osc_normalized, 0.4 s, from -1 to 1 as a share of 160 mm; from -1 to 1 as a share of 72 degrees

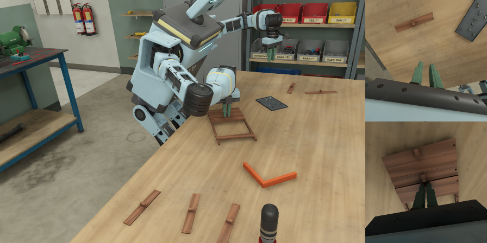R 325 -131 30, -4 7 -100, 86 51 0, 7. L 429 330 170, 0 0 -100, -51 -86 0, 17. Base. Camera 735 -1336 674, -42 78 -47, 90 44 -7

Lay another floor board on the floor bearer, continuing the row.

[-0.002, 0.012, -0.029, -0.046, -0.029, -0.001, 1.00, 0.000, 0.000, 0.000, 0.000, 0.000, 0.000, 0.70, 0.000, 0.000, 0.000]
